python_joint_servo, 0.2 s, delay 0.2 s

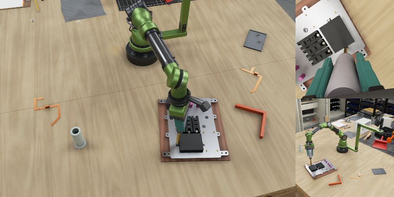R joints 21 44 36 61 -43 88 107, 553 13 186, 10 14 -98, 83 -56 1, 39. Camera 1047 -240 1033, -59 15 -79, 24 97 0
arm.servo_j([0.360, 0.772, 0.632, 1.070, -0.751, 1.533, 1.872])
arm.gripper.move(0.039)

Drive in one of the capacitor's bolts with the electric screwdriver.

arm.servo_j([0.359, 0.778, 0.629, 1.082, -0.746, 1.512, 1.884])
arm.gripper.move(0.030)
